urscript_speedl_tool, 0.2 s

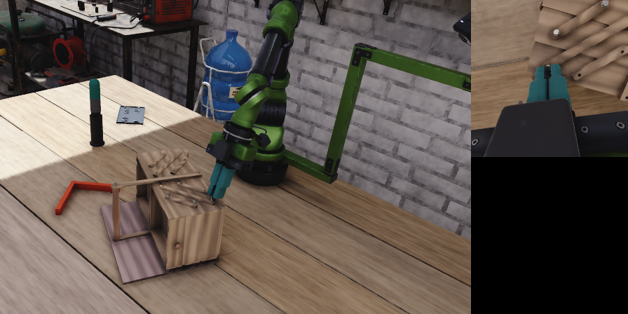R 20 527 782, -24 94 -26, -77 -2 64, 6. Camera 708, 6 49 87, 99 -12 0

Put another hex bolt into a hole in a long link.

speedl(in_tool([-0.002, -0.001, 0.005, 0.00, 0.00, 0.00]), a=5)
rq_move(255)
